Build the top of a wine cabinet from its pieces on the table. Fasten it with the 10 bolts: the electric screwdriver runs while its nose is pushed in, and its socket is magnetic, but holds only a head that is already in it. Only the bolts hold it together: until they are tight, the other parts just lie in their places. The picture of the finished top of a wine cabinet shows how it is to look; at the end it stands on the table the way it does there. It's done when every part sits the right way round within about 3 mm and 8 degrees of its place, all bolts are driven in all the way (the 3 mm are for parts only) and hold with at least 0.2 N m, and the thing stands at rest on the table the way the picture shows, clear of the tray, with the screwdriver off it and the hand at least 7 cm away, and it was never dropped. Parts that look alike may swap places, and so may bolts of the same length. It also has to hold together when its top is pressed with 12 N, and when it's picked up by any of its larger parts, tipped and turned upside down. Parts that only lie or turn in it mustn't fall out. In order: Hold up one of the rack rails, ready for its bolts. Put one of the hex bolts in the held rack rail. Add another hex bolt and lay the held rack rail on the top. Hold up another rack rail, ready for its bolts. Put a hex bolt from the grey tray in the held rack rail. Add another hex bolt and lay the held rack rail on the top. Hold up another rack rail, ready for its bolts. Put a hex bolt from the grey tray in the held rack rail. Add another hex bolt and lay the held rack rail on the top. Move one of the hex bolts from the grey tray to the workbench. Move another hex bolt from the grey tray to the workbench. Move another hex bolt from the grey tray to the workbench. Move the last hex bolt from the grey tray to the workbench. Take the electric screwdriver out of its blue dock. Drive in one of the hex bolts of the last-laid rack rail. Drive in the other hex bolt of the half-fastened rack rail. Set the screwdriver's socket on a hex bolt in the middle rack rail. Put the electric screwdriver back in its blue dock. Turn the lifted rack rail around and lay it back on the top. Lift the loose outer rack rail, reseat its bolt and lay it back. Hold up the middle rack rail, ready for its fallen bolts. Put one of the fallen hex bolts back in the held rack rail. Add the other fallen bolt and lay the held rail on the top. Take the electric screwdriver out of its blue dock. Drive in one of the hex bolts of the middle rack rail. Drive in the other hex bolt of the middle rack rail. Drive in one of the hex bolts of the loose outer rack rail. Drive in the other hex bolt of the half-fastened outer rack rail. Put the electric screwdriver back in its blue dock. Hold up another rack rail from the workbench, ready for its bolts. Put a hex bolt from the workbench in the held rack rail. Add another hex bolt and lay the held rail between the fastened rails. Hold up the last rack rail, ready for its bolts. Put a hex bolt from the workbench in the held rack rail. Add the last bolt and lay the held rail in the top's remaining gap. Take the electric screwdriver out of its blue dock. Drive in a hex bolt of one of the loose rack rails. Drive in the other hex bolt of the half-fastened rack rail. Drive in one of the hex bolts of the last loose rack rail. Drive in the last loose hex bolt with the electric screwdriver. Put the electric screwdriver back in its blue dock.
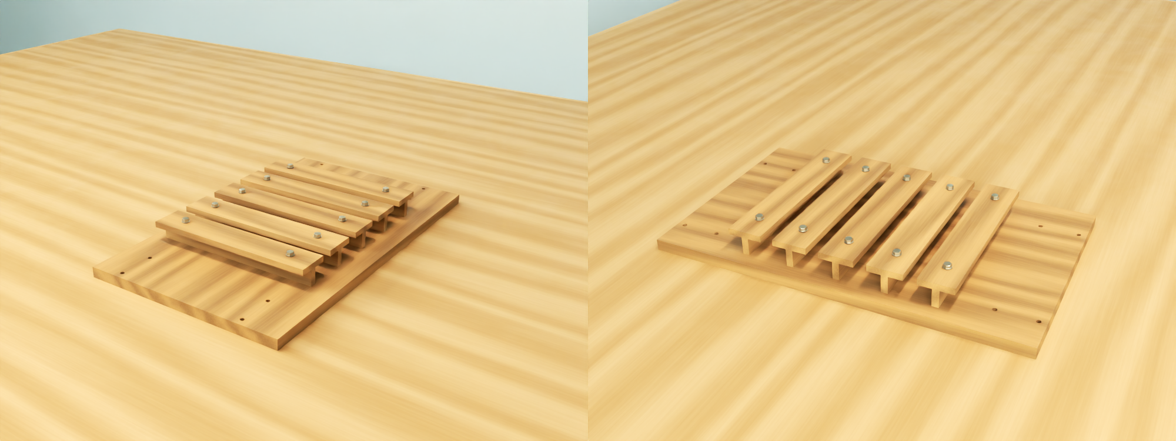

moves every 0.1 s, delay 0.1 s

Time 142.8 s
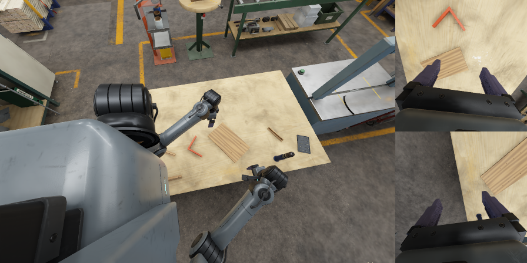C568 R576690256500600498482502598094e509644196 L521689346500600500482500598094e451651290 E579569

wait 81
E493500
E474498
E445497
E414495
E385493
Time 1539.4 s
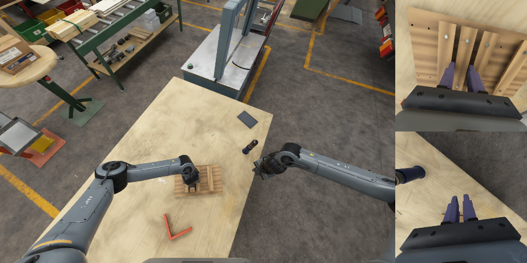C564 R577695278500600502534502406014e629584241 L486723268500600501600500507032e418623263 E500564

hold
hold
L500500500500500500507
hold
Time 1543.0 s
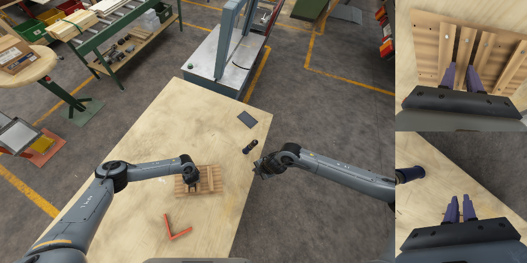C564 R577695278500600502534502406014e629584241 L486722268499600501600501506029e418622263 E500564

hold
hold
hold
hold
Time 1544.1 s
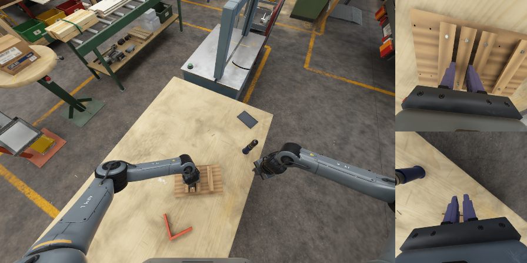C564 R577695278500600502534502406014e629584241 L486722268499600501600501506029e418622263 E500564

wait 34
L500499500
L500498500
L500497500
L500495500
L500491500
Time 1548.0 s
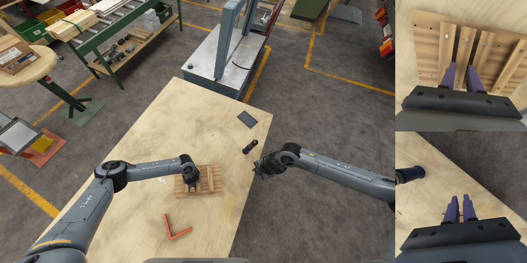C564 R577695278500600502534502406014e629584241 L486720268500600501600500506029e418622263 E500564

L500487500
L500483500
L500482501
L500485501
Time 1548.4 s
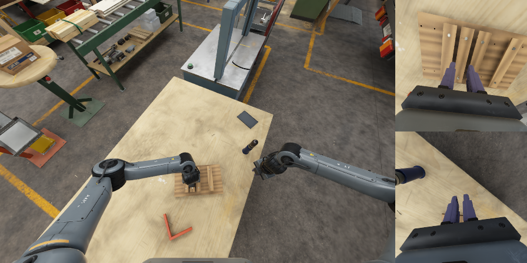C564 R577695278500600502534502406014e629584241 L486713268500600501600500506029e416620265 E500564

L500490499
L500495499
hold
hold
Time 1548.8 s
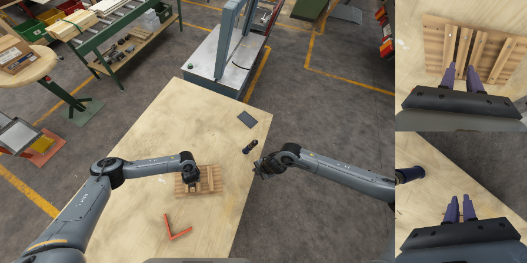C564 R577695278500600502534502406014e629584241 L486710268499600501600500506029e416619266 E500564

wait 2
B498501502
B494504508
B488508514
B483512520
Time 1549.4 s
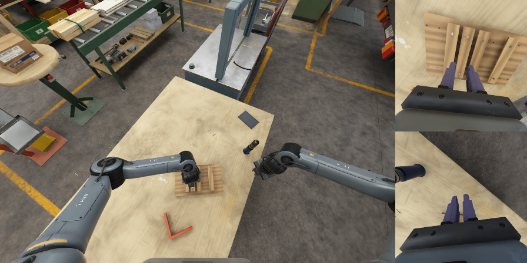C564 R581698275500600502535502406014e632587239 L489713264500600501600500508029e419622260 E500564

B478516526
B473519532
B468521538
B464523543
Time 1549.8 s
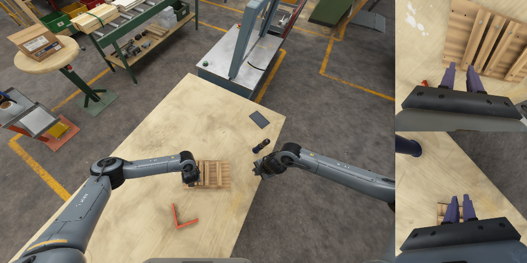C564 R575697282500600502537502407014e628586246 L484712269499600501600501510029e414621264 E500564

B460526548
B456529552
B452531556
B449533560
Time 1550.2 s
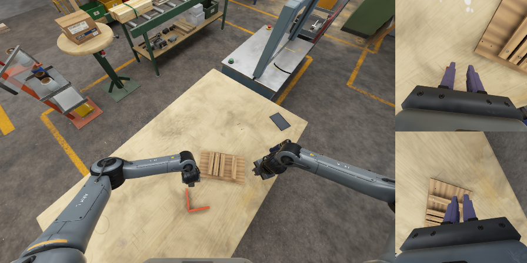C564 R575699278500600502538502407014e628588243 L484714264499600501599501510029e414622258 E500564

B446534563
B443535566
B442536568
B441537570
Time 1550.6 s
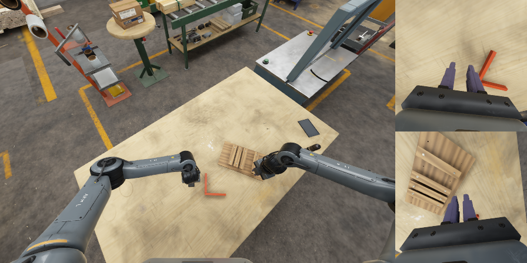C564 R573699279500600501539501408014e627588245 L482714264499600501599501512029e413623257 E500564

B440538570
B439538571
B439538571
B440538570
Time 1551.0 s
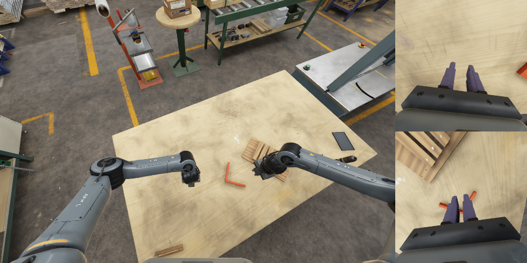C564 R577702282500600501540501408014e631591248 L486717266499600501599501513029e417626258 E500564

B441537569
B442536567
B445534565
B448533562
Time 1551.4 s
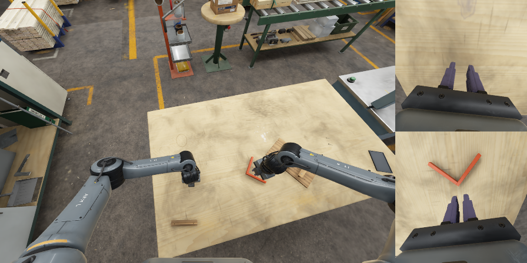C564 R573699279500600501539501408014e626588246 L482714265499600500599501512029e412623259 E500564

B450532559
B453530555
B457528550
B461526546
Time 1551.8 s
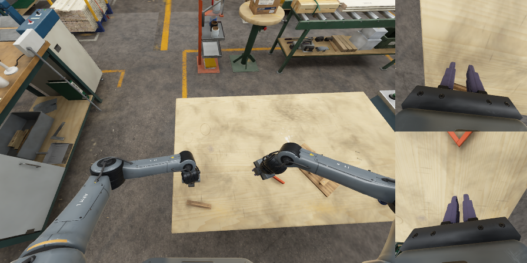C564 R577703280500600501538501407014e630592246 L486718267499600501599500510029e417627261 E500564

B466523541
B470520536
B475517530
B480513524
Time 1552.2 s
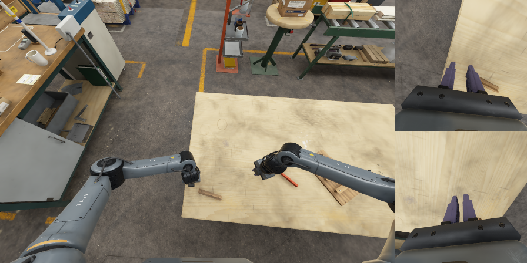C564 R577698282500600501537501407014e630587248 L486713270499600501600500510029e416621265 E500564

B485510518
B490507512
B496504506
hold
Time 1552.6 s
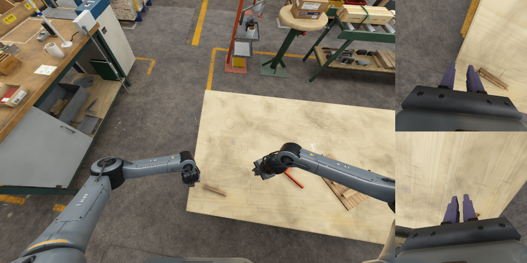C565 R581700282500600501536501407014e634589247 L490715270499600501600501509029e420623266 E500564

hold
hold
hold
hold
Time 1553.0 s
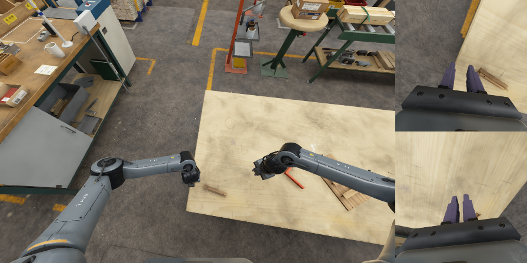C563 R583698284500600502534501406014e634587247 L491714274499600501600501506029e422622271 E500564

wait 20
R500500500500500500520 L500500500500500500517
R497501499500501500500 L499499501500499499500
R492502497500503500500 L497497502499498497500
R482505494500505500500 L492494504498496494500
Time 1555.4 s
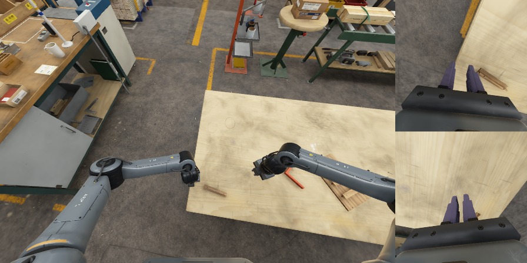C565 R581700282500600502534501406018e634589248 L490714271502600500599498510043e419623266 E500564

R472509492500508500500 L488491507497494491500
R463512489500512500500 L484489508496492488500
R457513486500514500500 L483486510496490485500
R455514484500514500500 L482485510495489484500
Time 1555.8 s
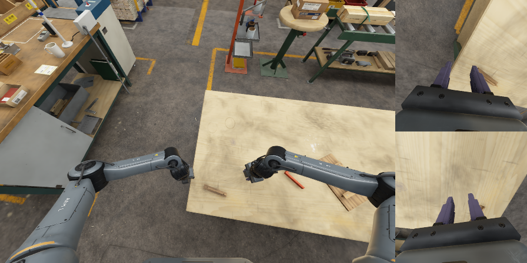C565 R566705277500600502518502402034e627597254 L484709275519598496596482522046e402620261 E500564

R454514484500514500500e472523521 L481484511495489483500
R455514485500515500500 L482484512495490483500
R454514485500515500500 L482483512495490484500
R454514486500515500500 L481483513496489484500
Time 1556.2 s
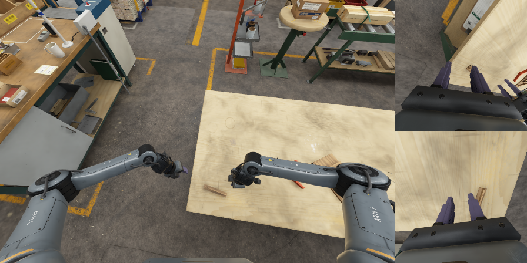C565 R546711270501600502495502400034e613608262 L476702280544590495584462539046e384615250 E500564

R454514486500515500500 L481484513496489484500
R456513486500514500500 L482484512495490485500
R459512487500513500500e463521507 L484486510495491486500
R468510489500510500500 L488489508497493489500
